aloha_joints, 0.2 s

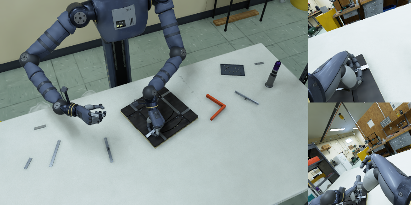R joints 15 64 -32 92 -1 35 133, 540 -262 270, 12 98 -15, 95 -7 30, 13, tips 17 27 106, 17 67 108, 7 44 74, -10 40 66, -21 39 59. L joints 41 5 -66 72 5 -63 86, 593 -62 28, 8 -30 -95, -97 -25 0, 1, tips 18 -35 106, 18 -59 107, 6 -45 63, -10 -43 56, -22 -42 51. Torso joints 736. Base. Camera 1427 -424 1369, -58 27 -77, 41 91 0
[0.716, 0.091, -1.145, 1.265, 0.093, -1.102, 1.500, 0.01, 0.018, -0.035, 0.106, 0.018, -0.059, 0.107, 0.006, -0.045, 0.063, -0.010, -0.043, 0.056, -0.022, -0.042, 0.051, 0.269, 1.112, -0.565, 1.614, -0.024, 0.614, 2.323, 0.14, 0.017, 0.027, 0.106, 0.017, 0.067, 0.108, 0.007, 0.044, 0.074, -0.010, 0.040, 0.066, -0.021, 0.039, 0.059, 0.736, 0.000, 0.000, 0.000]

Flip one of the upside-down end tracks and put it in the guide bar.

[0.714, 0.093, -1.145, 1.268, 0.092, -1.103, 1.501, 0.00, 0.018, -0.041, 0.104, 0.020, -0.053, 0.104, 0.006, -0.045, 0.063, -0.011, -0.042, 0.056, -0.021, -0.042, 0.051, 0.269, 1.112, -0.565, 1.615, -0.024, 0.614, 2.323, 0.14, 0.017, 0.028, 0.106, 0.017, 0.067, 0.108, 0.007, 0.044, 0.074, -0.010, 0.040, 0.066, -0.021, 0.039, 0.059, 0.736, 0.000, 0.000, 0.000]
